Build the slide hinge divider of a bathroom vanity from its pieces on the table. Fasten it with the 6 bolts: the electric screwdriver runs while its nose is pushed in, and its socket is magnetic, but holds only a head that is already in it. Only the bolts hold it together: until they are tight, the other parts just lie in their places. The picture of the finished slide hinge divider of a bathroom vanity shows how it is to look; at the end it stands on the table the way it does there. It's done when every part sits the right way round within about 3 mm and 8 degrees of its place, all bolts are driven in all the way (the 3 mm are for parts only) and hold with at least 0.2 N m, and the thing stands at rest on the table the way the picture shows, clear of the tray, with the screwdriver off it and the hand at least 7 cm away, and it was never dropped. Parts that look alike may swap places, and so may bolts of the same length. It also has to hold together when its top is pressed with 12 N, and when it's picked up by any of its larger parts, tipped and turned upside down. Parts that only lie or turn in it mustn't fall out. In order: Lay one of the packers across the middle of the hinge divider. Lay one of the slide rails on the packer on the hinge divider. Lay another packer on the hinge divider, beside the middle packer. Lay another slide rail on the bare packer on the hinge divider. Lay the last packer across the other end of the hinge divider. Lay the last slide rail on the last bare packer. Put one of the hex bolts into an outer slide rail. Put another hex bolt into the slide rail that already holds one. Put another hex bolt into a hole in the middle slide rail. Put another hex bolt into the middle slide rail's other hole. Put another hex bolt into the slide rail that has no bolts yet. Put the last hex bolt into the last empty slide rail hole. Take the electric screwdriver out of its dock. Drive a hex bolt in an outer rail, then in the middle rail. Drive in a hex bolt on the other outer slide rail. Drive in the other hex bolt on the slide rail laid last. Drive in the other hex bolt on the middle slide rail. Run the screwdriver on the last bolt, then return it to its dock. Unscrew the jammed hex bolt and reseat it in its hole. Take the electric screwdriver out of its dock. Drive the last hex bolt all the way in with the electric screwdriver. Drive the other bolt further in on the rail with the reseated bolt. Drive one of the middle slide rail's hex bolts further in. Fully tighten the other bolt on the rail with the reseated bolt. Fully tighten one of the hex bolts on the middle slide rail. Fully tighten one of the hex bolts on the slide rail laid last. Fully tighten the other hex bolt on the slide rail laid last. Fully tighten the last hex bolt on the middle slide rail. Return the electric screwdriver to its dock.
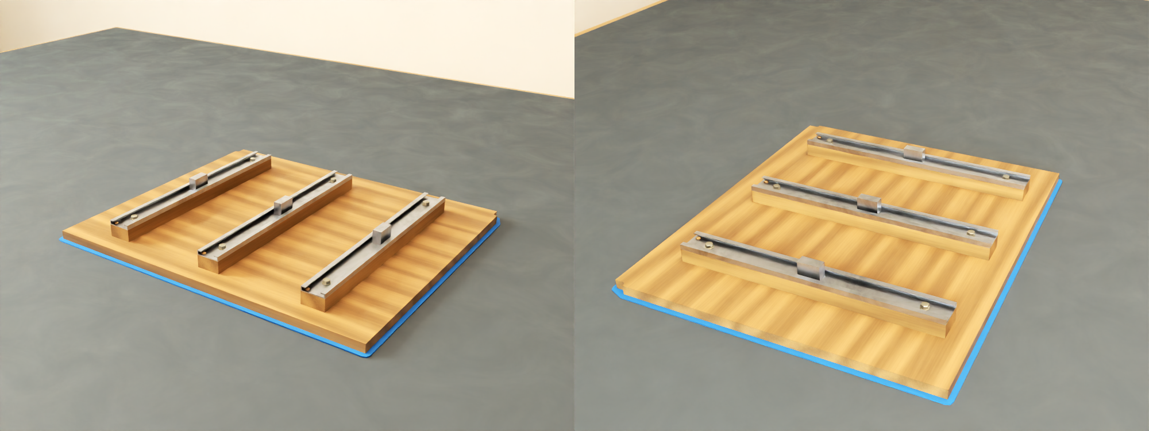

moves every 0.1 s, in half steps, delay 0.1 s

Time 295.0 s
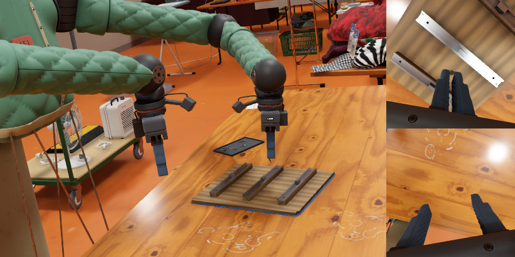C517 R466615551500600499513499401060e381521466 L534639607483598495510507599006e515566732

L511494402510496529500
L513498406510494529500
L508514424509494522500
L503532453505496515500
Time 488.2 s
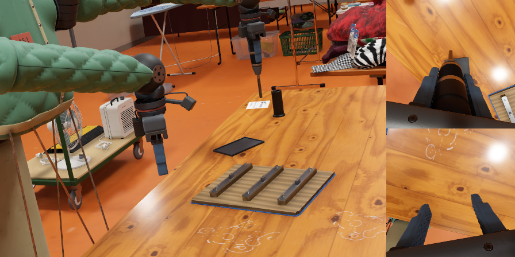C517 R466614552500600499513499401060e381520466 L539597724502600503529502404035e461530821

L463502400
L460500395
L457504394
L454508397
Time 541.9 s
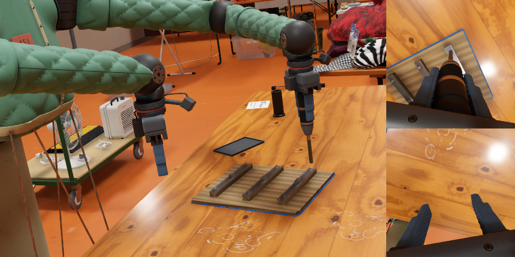C517 R466614552500600499513499401060e381520466 L560619620502600502529502404035e516554740

hold
hold
hold
hold
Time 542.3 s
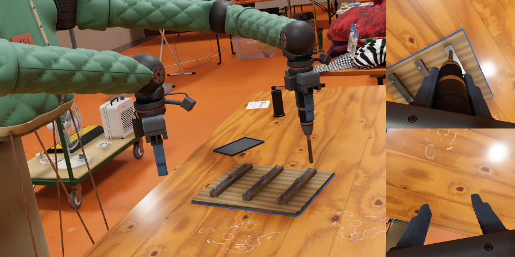C517 R466614552500600499513499401060e381520466 L560619620502600502529502404035e516554740

hold
hold
hold
hold
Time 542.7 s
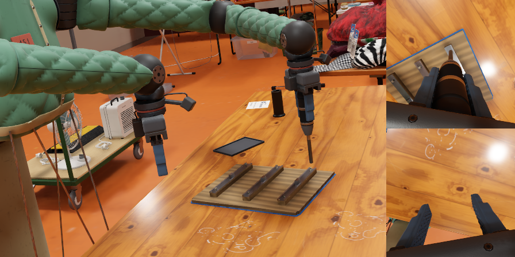C517 R466615552500600499513499401060e381520466 L560619620502600502529502404035e516554740

hold
hold
hold
hold
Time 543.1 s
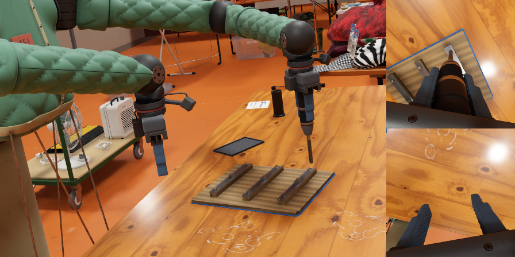C517 R466614552500600499513499401060e381520466 L560619620502600502529502404035e516554740

hold
hold
hold
hold
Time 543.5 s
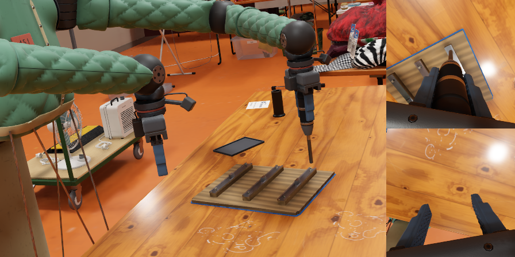C517 R466614552500600499513499401060e381520466 L560619620502600502529502404035e516554740

hold
hold
hold
L498496501
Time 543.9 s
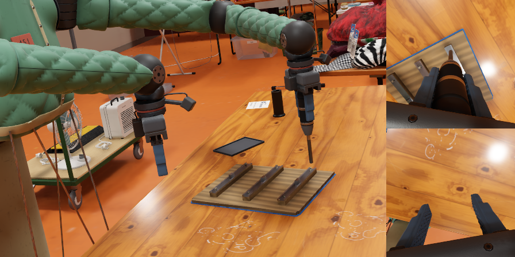C517 R466614552500600499513499401060e381520466 L560619620502600502529502404035e516554740

L496500500
L495504498
L492504497
L495504498
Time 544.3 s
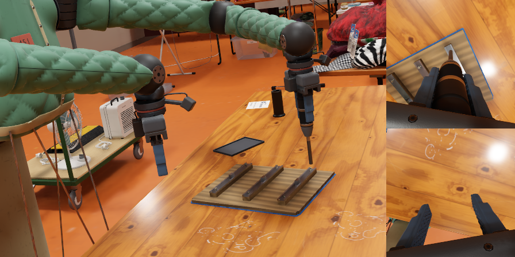C517 R466614552500600499513499401060e381520466 L559620620502600502529502404035e516555739

L496504500
L496504502
L496504502
L498502501
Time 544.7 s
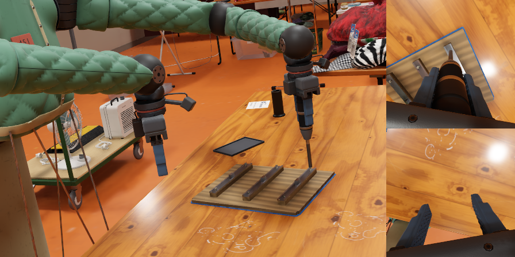C517 R466615551500600499513499401060e381520466 L559622619502600502529502404035e516556739

L496502502
L496500502
L497504504
L498506501
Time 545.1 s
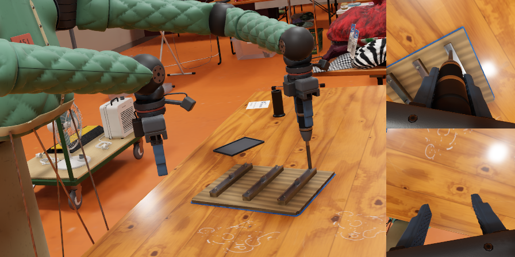C517 R466614552500600499513499401060e381520466 L558623619502600502529502404035e516556739

L498506501
L498506501
hold
hold
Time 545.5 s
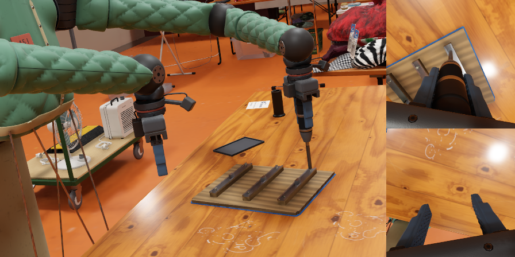C517 R466615551500600499513499401060e381520466 L558624619502600503529502404035e516556738

L496506502
hold
L499506503
L499506503
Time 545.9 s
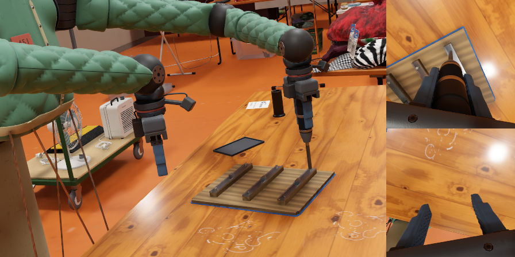C517 R466615552500600499513499401060e381520466 L558624619502600503529502404035e516557738

hold
hold
hold
hold
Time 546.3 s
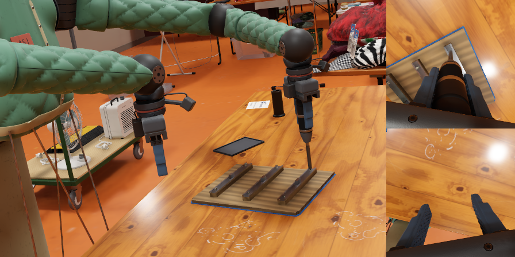C517 R466615551500600499513499401060e381520466 L558624619502600503529502404035e516557738

hold
hold
L497508504
hold
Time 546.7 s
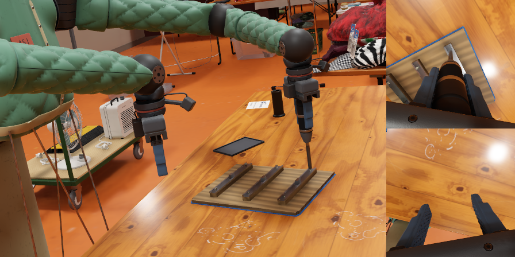C517 R466615551500600499513499401060e381520466 L558624619502600503529502404035e516557738

hold
L499508503
L499510503
hold
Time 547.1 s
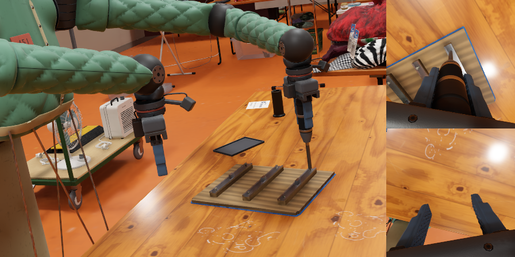C517 R466614551500600499513499401060e381520466 L558624619502600503529502404035e516557738

hold
hold
hold
hold
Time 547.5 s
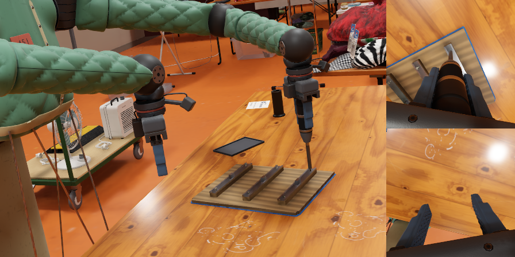C517 R466614551500600499513499401060e381520466 L558624619502600503529502404035e516557738

L499496503
hold
hold
hold
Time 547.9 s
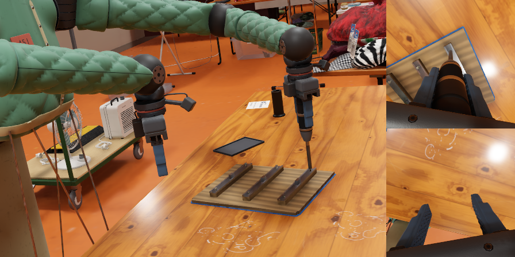C517 R466615551500600499513499401060e381520466 L559623619502600503529502404035e516557738

hold
hold
hold
hold
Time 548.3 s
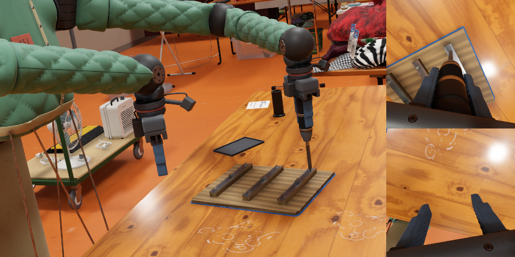C517 R466614552500600499513499401060e381520466 L558623619502600503529502404035e516556739

hold
L496504502
L496506502
hold
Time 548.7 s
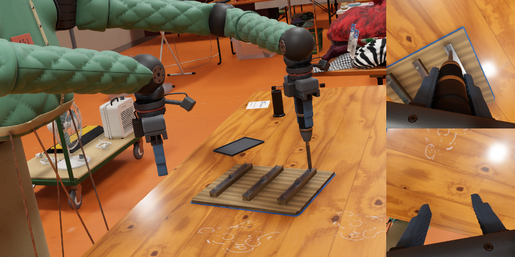C517 R466614551500600499513499401060e381520466 L558623619502600503529502404035e516556739

L499506503
hold
L497506504
hold
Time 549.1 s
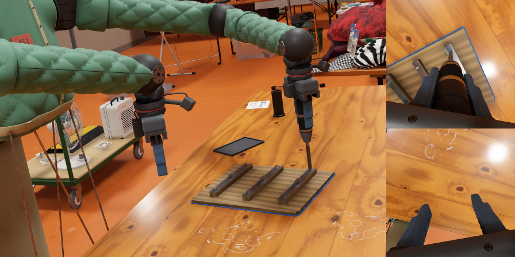C517 R466614551500600499513499401060e381520466 L558624619502600503529502404035e516557739

hold
L499506503
hold
hold
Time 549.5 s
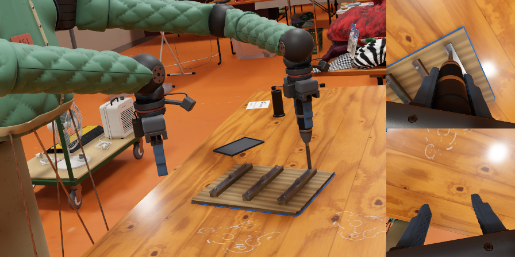C517 R466614551500600499513499401060e381520466 L558624619502600502529502404035e516557739

hold
L499506503
hold
hold
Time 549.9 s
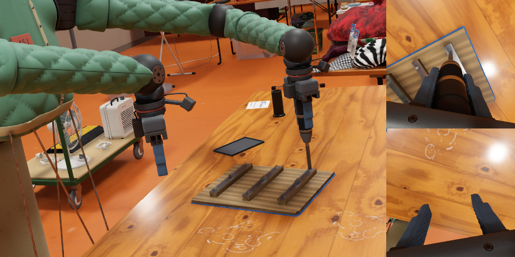C517 R466614551500600499513499401060e381520466 L558624619502600502529502404035e516557739

hold
L499506503
hold
L500506504
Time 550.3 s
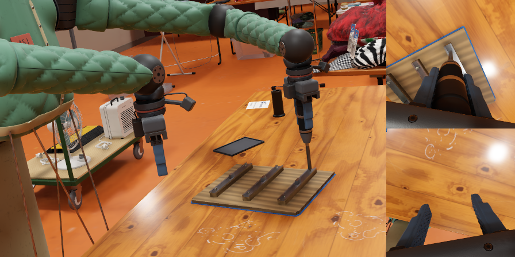C517 R466614551500600499513499401060e381520466 L558624619502600502529502404035e516557739

L500506504
hold
L499508503
hold
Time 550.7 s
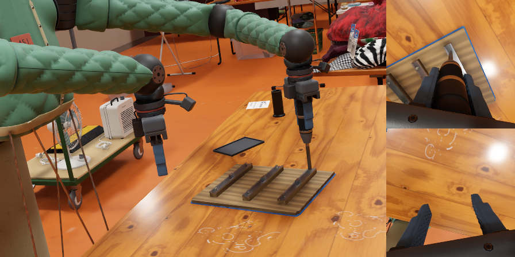C517 R466614551500600499513499401060e381520466 L558624619501600502529502404035e516557739

hold
hold
hold
hold
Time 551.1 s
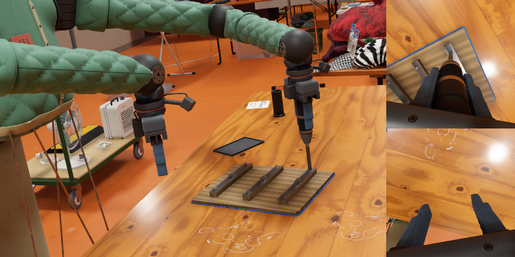C517 R466614551500600499513499401060e381520466 L558625619501600502529502404035e516557738

L500508504
hold
hold
L497508504
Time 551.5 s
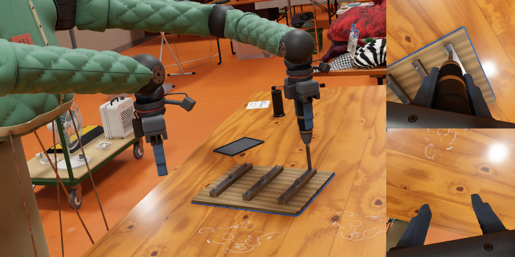C517 R466614551500600499513499401060e381520466 L558625619501600502529502404035e516557739

hold
hold
hold
hold
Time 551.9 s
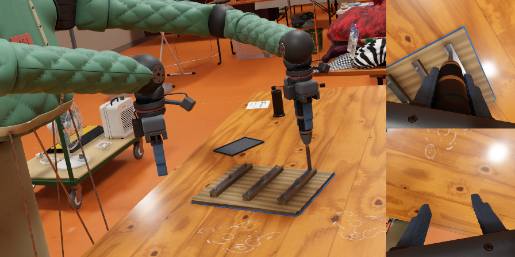C517 R466614551500600499513499401060e381520466 L558625619502600502529502404035e516557739

hold
hold
hold
hold
